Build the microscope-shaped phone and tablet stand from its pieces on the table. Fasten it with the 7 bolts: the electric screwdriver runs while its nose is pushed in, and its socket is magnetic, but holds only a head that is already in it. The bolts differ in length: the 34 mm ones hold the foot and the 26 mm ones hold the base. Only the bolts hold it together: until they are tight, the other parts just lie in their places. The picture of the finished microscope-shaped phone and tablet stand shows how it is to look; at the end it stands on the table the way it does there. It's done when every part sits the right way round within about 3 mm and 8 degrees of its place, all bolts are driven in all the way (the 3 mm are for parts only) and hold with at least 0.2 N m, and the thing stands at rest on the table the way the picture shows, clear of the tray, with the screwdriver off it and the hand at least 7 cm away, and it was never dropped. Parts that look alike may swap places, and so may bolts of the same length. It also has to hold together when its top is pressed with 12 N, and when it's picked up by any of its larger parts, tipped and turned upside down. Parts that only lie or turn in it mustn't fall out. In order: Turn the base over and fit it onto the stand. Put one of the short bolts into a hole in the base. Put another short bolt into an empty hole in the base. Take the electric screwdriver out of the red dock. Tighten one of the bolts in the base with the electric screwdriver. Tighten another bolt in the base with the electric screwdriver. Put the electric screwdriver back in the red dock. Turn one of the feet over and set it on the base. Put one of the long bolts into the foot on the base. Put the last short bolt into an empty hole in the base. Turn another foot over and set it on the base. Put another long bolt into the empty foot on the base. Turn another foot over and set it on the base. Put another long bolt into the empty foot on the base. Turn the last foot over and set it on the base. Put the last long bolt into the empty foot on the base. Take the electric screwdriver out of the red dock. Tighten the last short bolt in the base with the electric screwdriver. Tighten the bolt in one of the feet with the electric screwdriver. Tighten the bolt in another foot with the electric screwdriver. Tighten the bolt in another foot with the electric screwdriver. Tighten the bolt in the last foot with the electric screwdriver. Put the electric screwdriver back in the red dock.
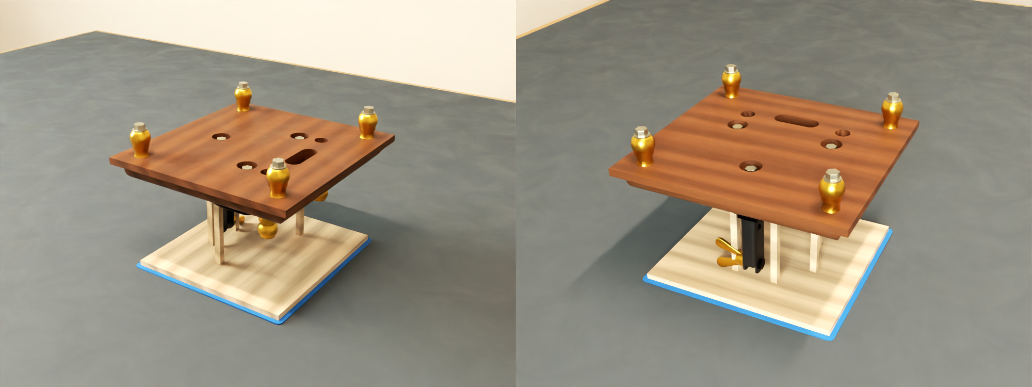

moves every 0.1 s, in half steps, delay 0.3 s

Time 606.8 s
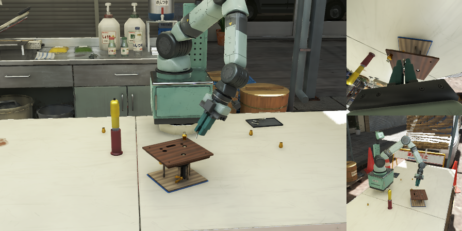C519 R525642601451587496559529425011e554529657

R430508466477540496500
R447508475481532497500
R469506485488520498500
R483502493494510499500
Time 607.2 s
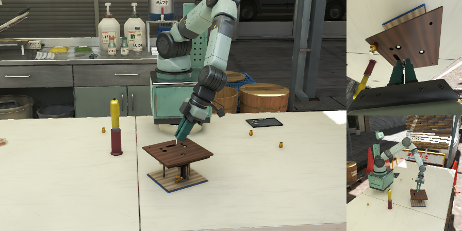C519 R507643591454589496529510405011e547532649

R493500496497504501500
hold
hold
hold
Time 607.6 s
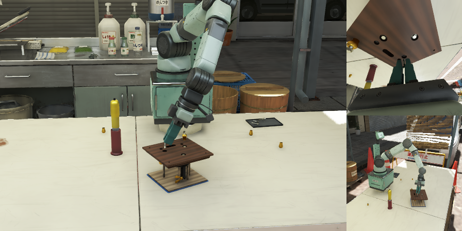C519 R499644587455589495512500401011e544534645

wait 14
R500502500
R500504500
R500508500
R502510501
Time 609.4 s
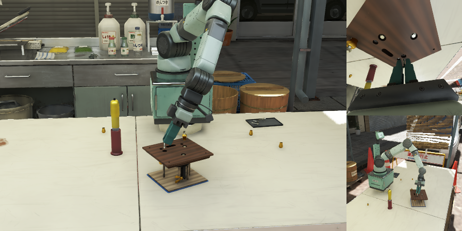C519 R499644587455589494511500401011e544534645

R502510501
R500510500
R500510500
R500510500
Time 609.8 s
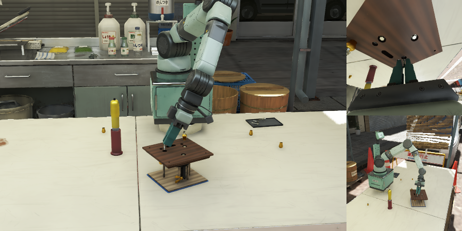C519 R499646587455589494511500401011e545535644

R500508500
R500506500
R500504500
R500504500
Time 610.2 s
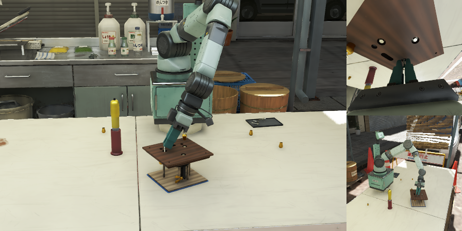C519 R499648587455589494512500401011e545537644

R498506499
R500500500
hold
hold
